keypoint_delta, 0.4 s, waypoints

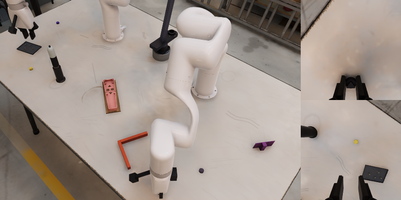R -594 812 1132, 0 100 0, -98 0 21, 28. L 41 976 420, 0 100 0, -4 0 100, 19. Camera 1001, 1 76 65, 100 -1 0

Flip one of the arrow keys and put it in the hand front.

R536449479526481437534502455 L489415541454490520451498539
